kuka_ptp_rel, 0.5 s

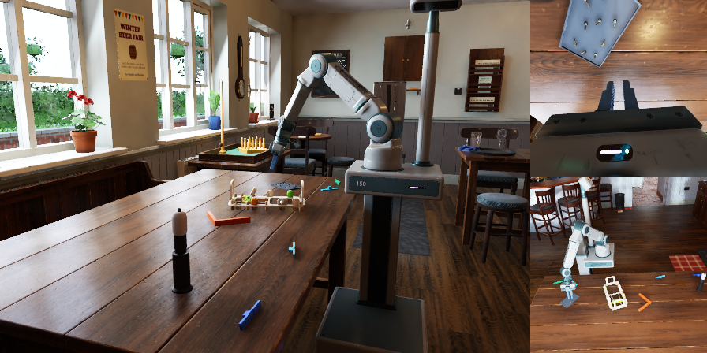R joints 110 44 -10 101 38 27 -65, -168 -534 106, 4 -29 -96, 99 12 1, 14. Torso joints 539. Base. Camera 1695 92 444, -92 -33 -19, -34 94 0

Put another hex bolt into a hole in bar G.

PTP_REL {A1 -0.38, A2 6.95, A3 -2.99, A4 -1.84, A5 9.63, A6 -9.73, A7 13.62}
